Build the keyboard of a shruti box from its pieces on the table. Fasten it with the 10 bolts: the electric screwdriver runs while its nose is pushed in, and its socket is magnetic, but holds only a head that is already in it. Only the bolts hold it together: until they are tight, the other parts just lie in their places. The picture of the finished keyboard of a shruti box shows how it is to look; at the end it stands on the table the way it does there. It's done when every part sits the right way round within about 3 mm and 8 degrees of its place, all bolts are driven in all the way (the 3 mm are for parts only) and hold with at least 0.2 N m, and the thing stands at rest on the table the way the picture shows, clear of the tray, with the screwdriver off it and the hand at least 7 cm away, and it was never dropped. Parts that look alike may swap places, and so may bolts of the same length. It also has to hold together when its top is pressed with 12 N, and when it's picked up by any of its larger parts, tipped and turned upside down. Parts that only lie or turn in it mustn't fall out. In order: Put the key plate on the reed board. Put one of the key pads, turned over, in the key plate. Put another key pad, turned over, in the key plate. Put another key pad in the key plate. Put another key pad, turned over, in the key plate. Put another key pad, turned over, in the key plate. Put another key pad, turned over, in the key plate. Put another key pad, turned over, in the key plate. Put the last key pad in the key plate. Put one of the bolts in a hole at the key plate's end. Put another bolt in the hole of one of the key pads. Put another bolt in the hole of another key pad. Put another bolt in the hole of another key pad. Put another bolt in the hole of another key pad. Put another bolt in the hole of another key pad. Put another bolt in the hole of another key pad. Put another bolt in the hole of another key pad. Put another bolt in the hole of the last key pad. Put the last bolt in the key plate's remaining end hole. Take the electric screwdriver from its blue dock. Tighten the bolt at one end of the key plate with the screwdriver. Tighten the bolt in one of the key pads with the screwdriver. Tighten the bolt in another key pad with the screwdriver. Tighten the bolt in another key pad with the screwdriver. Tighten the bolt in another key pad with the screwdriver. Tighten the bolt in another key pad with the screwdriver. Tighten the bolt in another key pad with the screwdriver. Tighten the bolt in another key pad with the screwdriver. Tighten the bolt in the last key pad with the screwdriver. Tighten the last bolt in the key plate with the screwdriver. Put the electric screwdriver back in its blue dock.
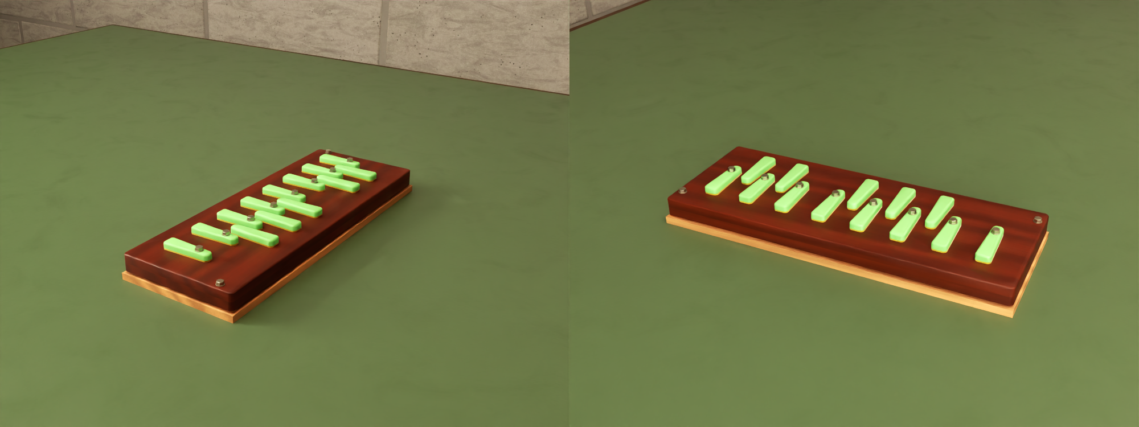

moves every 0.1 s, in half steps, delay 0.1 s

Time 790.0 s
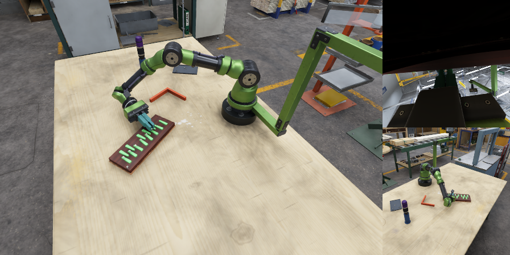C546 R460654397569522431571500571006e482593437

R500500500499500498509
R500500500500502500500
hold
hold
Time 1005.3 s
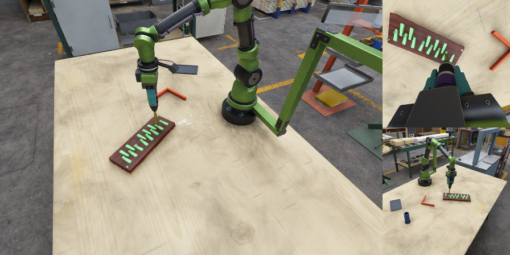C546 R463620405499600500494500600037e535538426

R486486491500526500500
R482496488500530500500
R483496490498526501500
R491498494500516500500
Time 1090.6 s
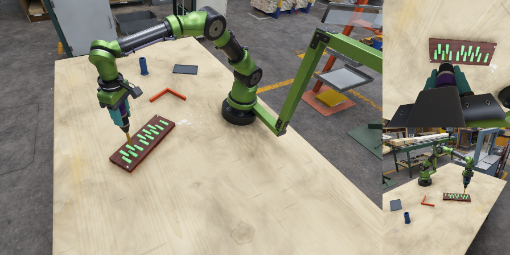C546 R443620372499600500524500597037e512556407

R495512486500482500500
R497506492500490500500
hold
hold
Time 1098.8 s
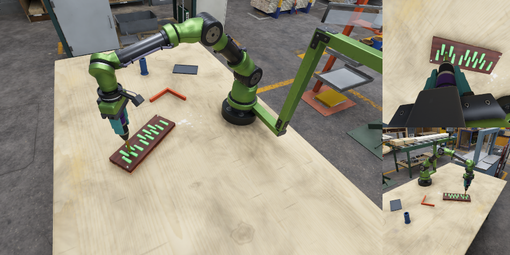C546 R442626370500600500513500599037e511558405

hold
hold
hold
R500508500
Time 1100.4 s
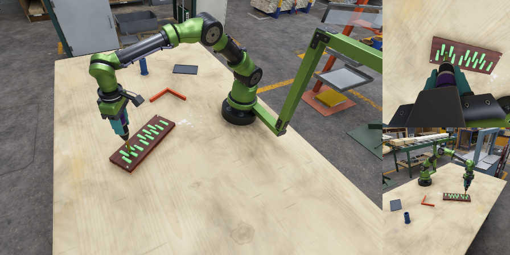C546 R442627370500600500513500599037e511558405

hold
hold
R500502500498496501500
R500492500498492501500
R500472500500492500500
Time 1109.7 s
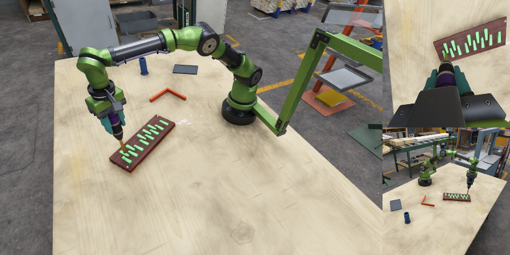C546 R439621364500600500563500578037e508563400

R493510490
R496504495
hold
hold
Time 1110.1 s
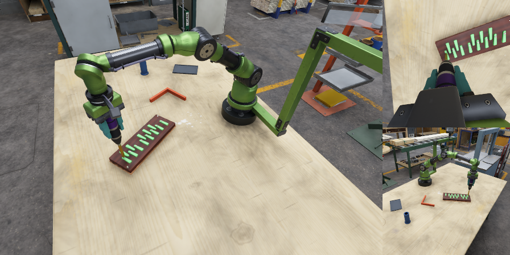C546 R438623362500600500563500578037e507566399

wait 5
R500500500
R500502500
R500502500
R500502500
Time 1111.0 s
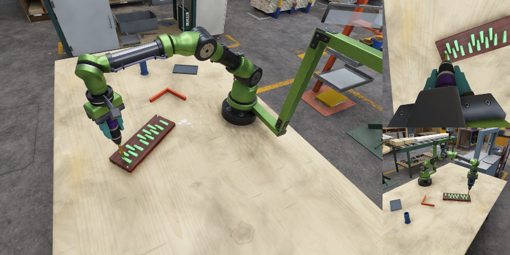C546 R438623362500600500563500578037e507566399

R500502500
hold
hold
hold
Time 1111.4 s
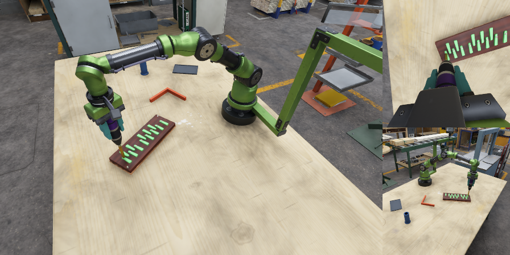C546 R438624362500600500563500578037e507566399

hold
hold
hold
hold
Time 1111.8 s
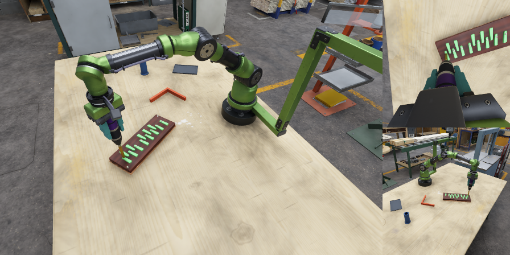C546 R438624362500600500563500578037e507566399

R500498503
hold
R498500501
hold
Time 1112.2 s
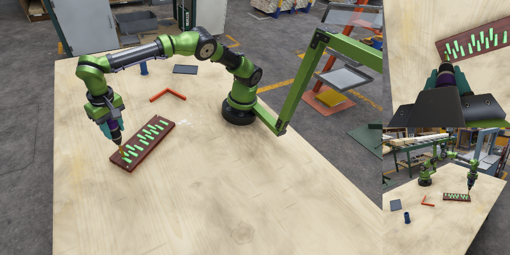C546 R438624363500600500563500578037e507566399

R500502500
hold
hold
R500498500
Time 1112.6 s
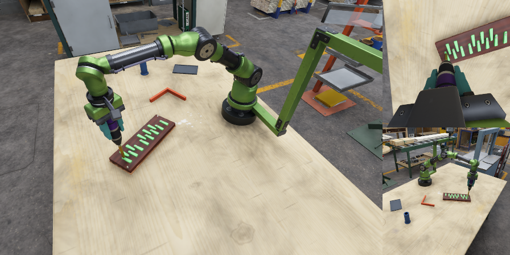C546 R438625363500600500563500578037e507566399

hold
hold
hold
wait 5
R500500500
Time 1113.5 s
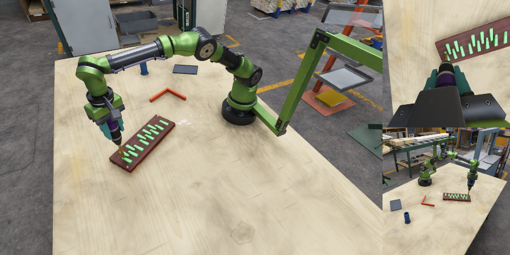C546 R438625363500600500563500578037e507566399

R500504500
R500506500
hold
R500506500
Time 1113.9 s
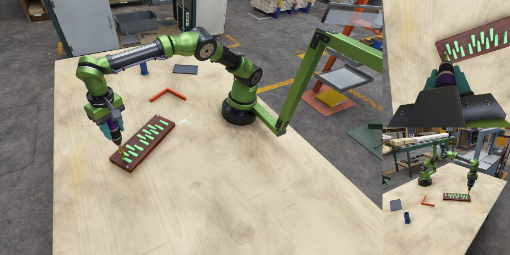C546 R438625363500600500563500578037e507566399

hold
hold
R500506500
hold
R500508500
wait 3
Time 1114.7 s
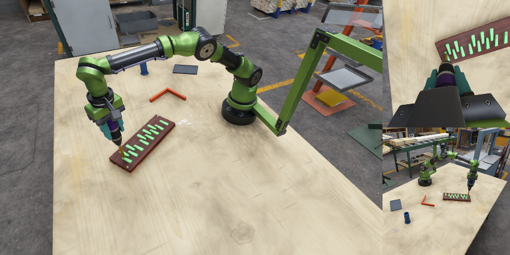C546 R438625363500600500563500578037e507566399

hold
hold
hold
hold
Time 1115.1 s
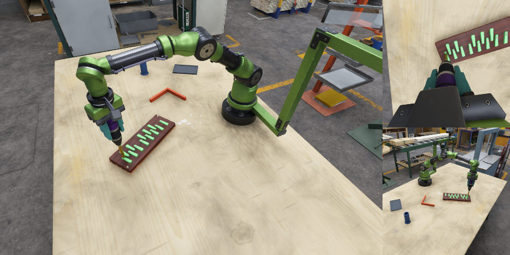C546 R438625363500600500563500578037e507566399

hold
hold
hold
hold
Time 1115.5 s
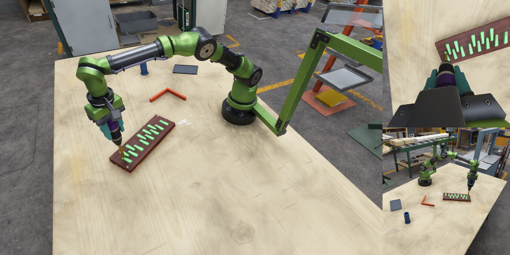C546 R438625363500600500563500578037e507566399

hold
hold
hold
R500508500
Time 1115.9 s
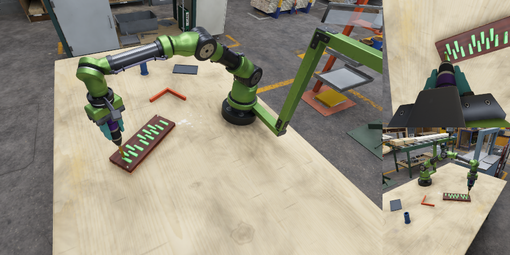C546 R438625363500600500563500578037e507566399

hold
R500506500
hold
hold
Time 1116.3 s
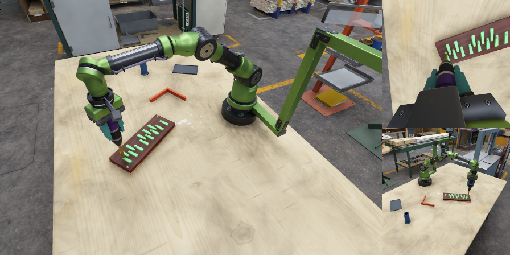C546 R438625363500600500563500578037e507566399

hold
hold
hold
R500506500
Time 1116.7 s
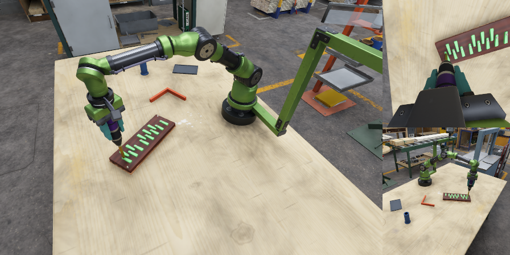C546 R438625363500600500563500578037e507566399

hold
R500508500
hold
R500506500
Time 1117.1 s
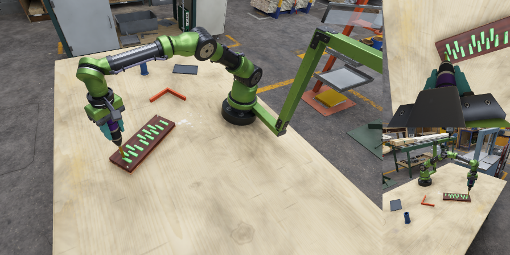C546 R438626363500600500563500578037e507566399

hold
R500506500
hold
R500508500
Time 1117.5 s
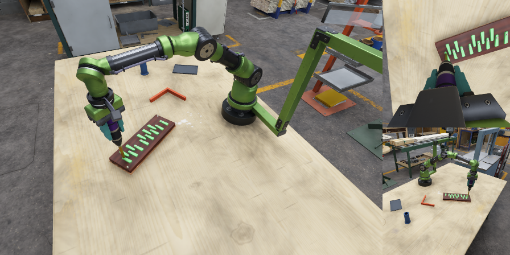C546 R438626363500600500563500578037e507566399

hold
hold
hold
hold
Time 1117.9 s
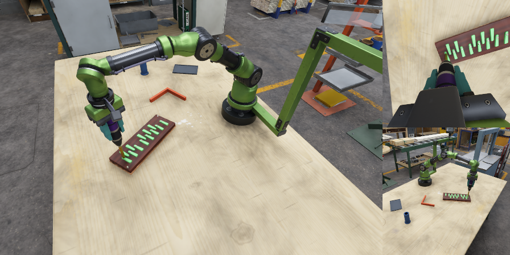C546 R438626363500600500563500578037e507566399

hold
R500508500
hold
hold
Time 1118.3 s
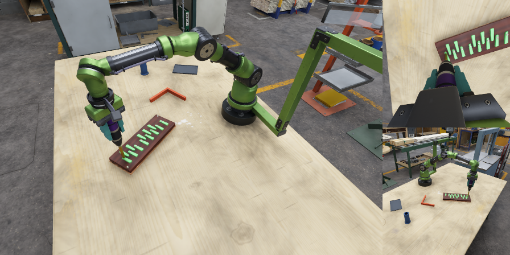C546 R438626363500600500563500578037e507566399

hold
hold
hold
hold
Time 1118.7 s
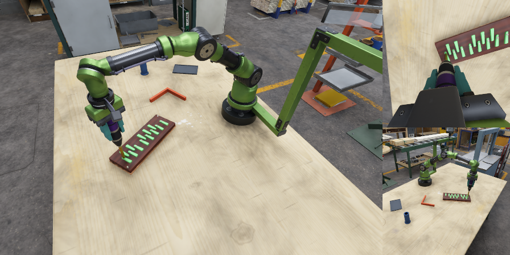C546 R438626363500600500563500578037e507566399

R500508500
hold
hold
hold
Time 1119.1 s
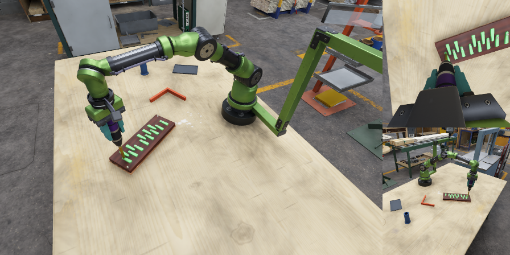C546 R438626363500600500563500578037e507566399

hold
hold
hold
hold
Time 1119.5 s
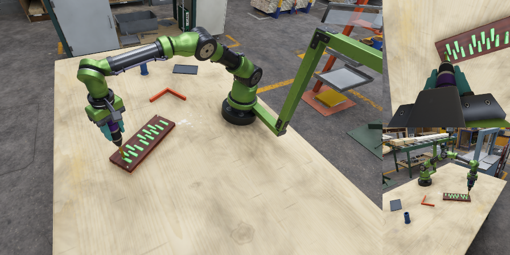C546 R438626363500600500563500578037e507566399

hold
R500508500
hold
hold
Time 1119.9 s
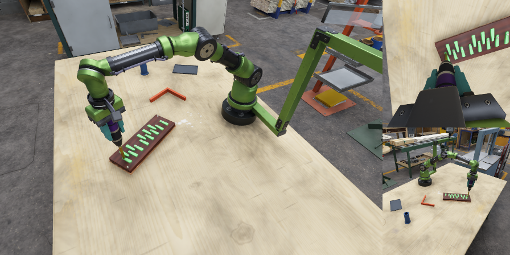C546 R438626363500600500563500578037e507566399

hold
hold
hold
hold
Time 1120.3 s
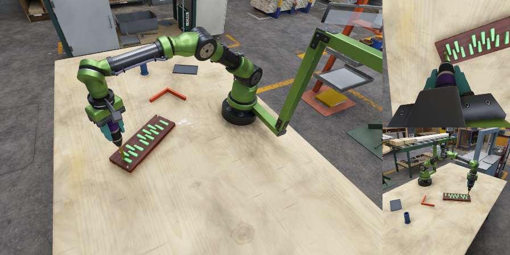C546 R438627363500600500562500578037e507566399

R500506500498504501500
hold
hold
R499508498500500500500
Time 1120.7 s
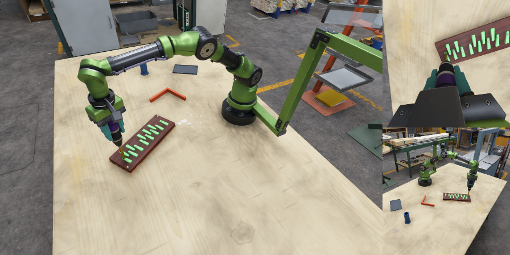C546 R438627363499600500563500577037e507565399

hold
hold
R500506500
hold
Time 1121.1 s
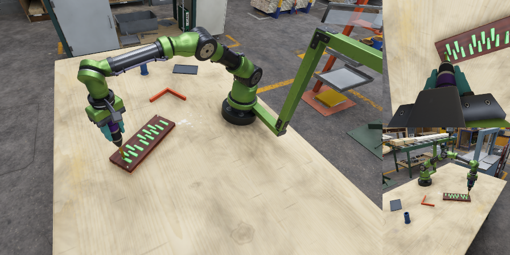C546 R438627363500600500563500578037e507566399

hold
hold
R500502500500498500500
R500496500500492500500
R500480500500492500500
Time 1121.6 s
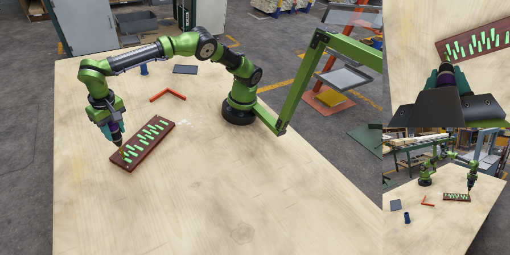C546 R438626363499600500562500578037e507566399

R498456501
R508448494498498501500
R522476482500496500500
R536498471500492500500
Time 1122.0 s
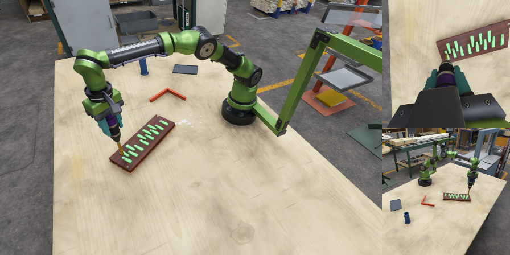C546 R438620362499600500560501580037e507565399

R538504470500492500500
R530500476
R515500489500498500500
hold
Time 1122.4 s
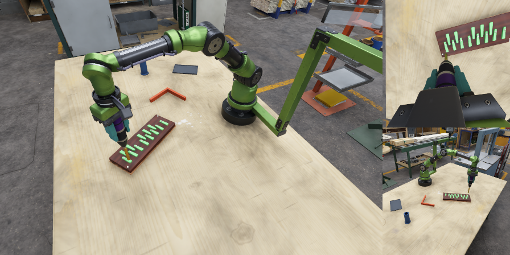C546 R445620357499600500556501583037e512562397

hold
hold
hold
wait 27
R498502497
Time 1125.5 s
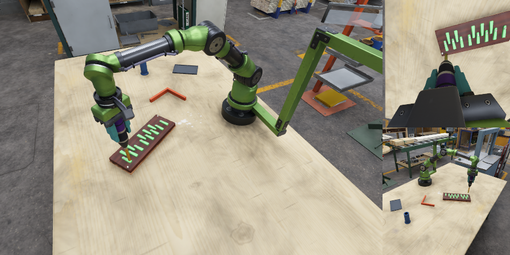C546 R446620356499600500555501583037e512561397

R494506492
R491514487
R489516485
R491514487
